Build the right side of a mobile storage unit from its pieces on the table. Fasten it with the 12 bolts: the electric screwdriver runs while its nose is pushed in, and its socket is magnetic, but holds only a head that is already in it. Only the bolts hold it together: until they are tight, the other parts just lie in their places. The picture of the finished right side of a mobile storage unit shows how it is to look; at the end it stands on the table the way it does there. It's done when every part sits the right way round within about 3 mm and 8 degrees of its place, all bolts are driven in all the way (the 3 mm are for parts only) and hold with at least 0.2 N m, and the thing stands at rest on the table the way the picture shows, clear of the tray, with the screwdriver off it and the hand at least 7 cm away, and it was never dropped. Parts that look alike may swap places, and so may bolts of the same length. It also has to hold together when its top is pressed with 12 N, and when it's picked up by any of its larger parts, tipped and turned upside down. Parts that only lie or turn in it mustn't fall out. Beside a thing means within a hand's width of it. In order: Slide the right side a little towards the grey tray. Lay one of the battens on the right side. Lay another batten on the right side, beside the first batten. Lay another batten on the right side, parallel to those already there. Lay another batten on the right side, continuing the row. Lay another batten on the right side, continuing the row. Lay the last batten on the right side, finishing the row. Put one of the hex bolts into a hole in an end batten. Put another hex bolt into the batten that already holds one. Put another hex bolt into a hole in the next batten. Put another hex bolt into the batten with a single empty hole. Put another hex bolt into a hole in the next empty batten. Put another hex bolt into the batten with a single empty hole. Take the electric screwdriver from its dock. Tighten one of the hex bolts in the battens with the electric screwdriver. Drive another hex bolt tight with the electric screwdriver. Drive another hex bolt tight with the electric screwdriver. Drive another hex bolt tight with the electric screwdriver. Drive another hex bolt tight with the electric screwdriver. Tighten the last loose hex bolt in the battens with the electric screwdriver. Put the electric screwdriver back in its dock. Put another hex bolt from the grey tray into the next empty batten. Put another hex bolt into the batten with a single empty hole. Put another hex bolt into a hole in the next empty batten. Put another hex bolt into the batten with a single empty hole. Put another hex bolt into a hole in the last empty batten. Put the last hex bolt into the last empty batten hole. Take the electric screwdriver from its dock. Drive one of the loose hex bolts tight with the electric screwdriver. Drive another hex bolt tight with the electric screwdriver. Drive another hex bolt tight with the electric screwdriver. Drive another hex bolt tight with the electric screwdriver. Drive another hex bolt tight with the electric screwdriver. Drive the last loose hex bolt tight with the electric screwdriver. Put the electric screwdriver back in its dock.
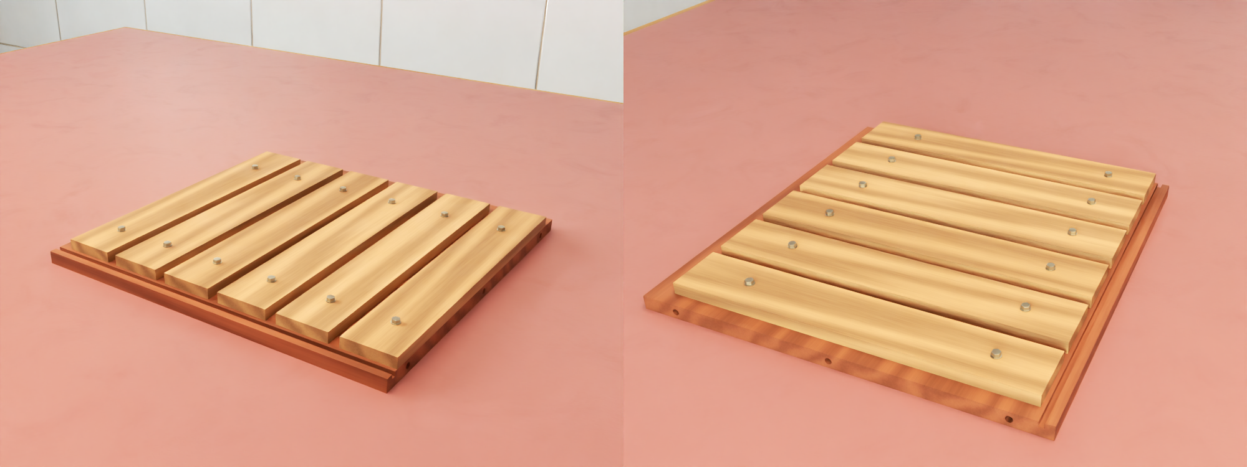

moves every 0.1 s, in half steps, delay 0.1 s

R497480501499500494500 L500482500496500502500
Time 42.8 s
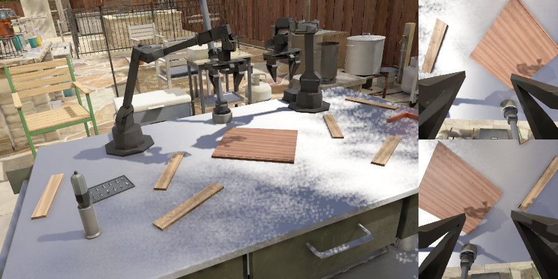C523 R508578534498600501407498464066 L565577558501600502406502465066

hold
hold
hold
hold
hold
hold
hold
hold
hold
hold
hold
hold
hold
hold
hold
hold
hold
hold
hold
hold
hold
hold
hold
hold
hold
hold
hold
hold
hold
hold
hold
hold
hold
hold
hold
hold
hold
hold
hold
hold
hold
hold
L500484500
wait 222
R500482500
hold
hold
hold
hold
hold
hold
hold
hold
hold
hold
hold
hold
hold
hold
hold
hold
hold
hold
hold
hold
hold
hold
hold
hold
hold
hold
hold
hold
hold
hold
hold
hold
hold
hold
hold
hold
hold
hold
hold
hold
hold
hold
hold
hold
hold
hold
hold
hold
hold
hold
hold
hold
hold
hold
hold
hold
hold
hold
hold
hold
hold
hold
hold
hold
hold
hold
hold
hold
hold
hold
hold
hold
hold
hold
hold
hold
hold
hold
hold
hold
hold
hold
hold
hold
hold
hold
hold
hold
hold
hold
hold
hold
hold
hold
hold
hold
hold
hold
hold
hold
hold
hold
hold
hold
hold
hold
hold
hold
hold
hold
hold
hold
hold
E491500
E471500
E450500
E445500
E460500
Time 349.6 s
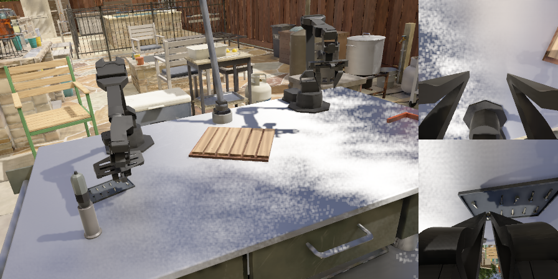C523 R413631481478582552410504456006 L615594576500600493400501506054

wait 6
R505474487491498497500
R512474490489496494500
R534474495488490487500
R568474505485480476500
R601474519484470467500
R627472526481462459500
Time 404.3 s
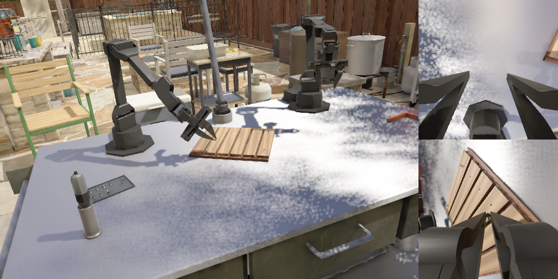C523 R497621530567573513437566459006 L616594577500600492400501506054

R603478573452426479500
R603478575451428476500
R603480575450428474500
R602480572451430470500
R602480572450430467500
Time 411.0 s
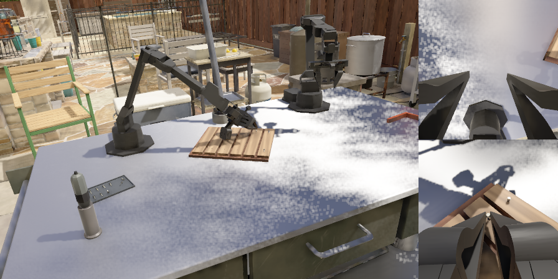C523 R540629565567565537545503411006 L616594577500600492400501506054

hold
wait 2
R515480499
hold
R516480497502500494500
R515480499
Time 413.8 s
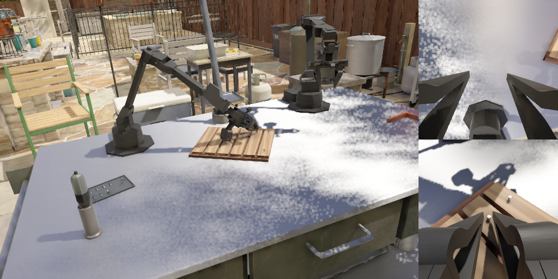C523 R540630565566565538546504411013 L616594577500600492400501506054

R453436453504506506500
R432446435508508513500
R414456420510512520500
R400464411510514525500
R392472410509516529500
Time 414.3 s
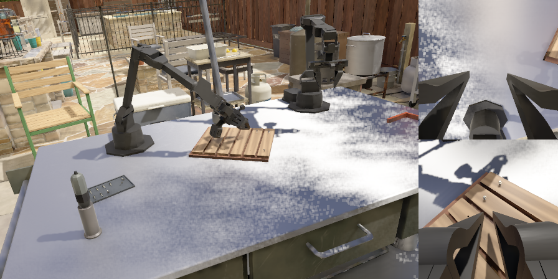C523 R528624555561570538540514410013 L616594577500600492400501506054

R387474411508518531500
R386476410508520532500
R387476411506522532500
R388480409505524534500
R388482409503526533500
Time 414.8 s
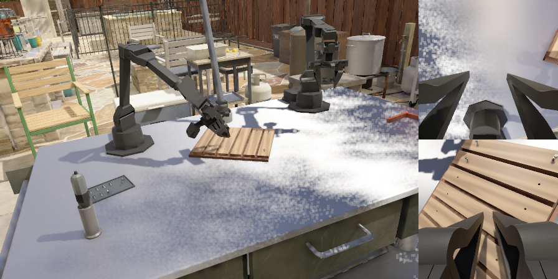C523 R506624538547580536523529407013 L616594577500600492400501506054

R388484409502526535500
R388486409502528535500
R388486409502530535500
R388484409502534535500
R389482407501534534500
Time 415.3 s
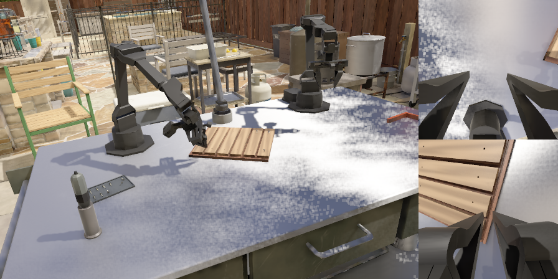C523 R484625521530589533496536407013 L616594577500600492400501506054

R388486409500536536500
R386492410501536539500
R382496415502538541500
R380500421504538542500
R376500426505540544500
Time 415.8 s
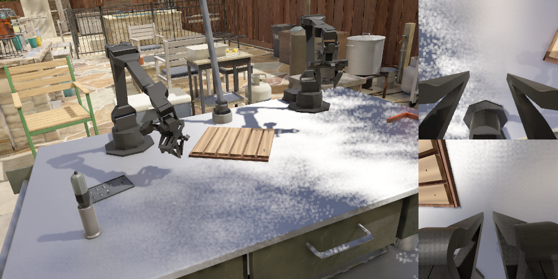C523 R460626506512594532463534414013 L616594577500600492400501506054

R375498428505540544500
R373498429505540546500
R372500431505540546500
R370500443506540549500
R371502458510538550500
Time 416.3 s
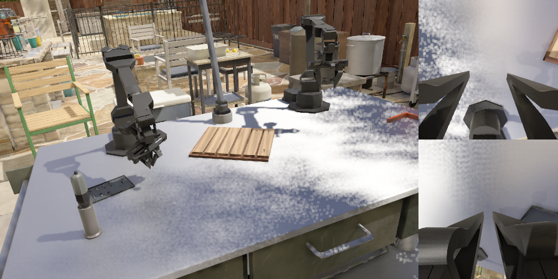C523 R435628494491592537432521430013 L616594577500600492400501506054

R380504478511534546500
R395508496511528540500
R425512501509518529500
R454516503504510518500
R478514503
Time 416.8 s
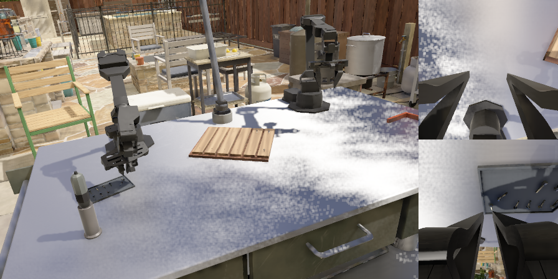C523 R414631491474584548416505446013 L616594577500600492400501506054

R491510501
R496504501499502502500
hold
hold
R498496499
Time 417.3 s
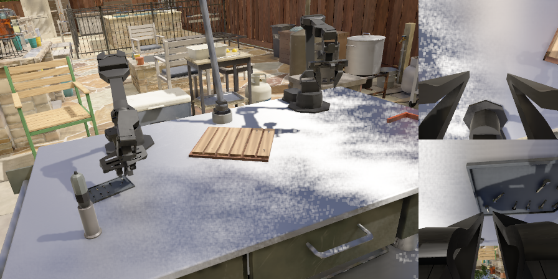C523 R413633492473583549415503447013 L616594577500600492400501506054

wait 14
R499494497497500501500
R501494498496496499500
R500494500496488499500
R499494502494482498500
R501496504494478498500
R499498504494476500500
R499502504496480501500
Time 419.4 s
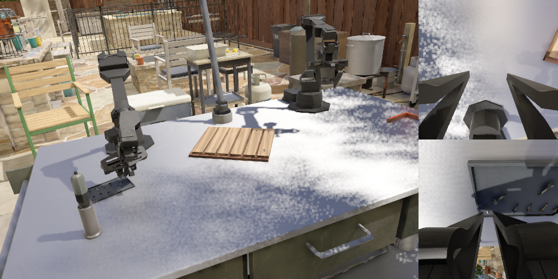C523 R412634492470583547419503442013 L616594577500600492400501506054

R497506503497486501500
R498504499
R498500495
R498498489496498499500
R497496486
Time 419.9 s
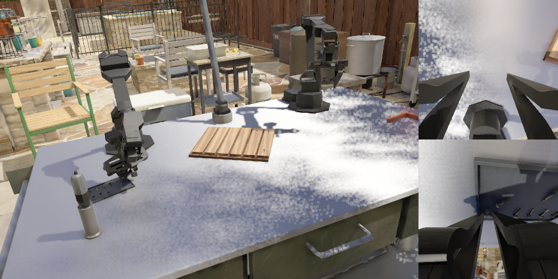C523 R412636493465583544424502435013 L616594577500600492400501506054

R495494483
R493492483496500499496
R496492482
R497494484496502499500
R498494487496506499500
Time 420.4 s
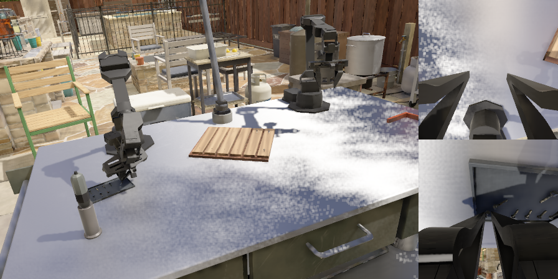C523 R411637492465583544424502435008 L616594577500600492400501506054

R500496489496512499500
R501494492496518499500
R503494491498524499500
R503492491498526499500
R502492488498526499500
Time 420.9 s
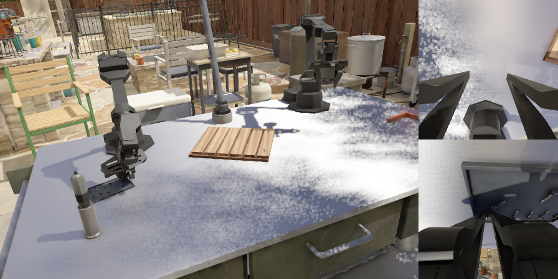C523 R411638492469583546419503441008 L616594577500600492400501506054

R502492488496522499500
R502492488496516499500
R501492490496510501500
R501492490
hold
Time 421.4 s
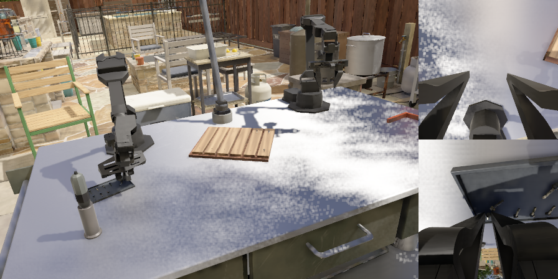C523 R411638492475583550413503451008 L616594577500600492400501506054

hold
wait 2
R501492490496502499500
R501492490496502499492
hold
hold
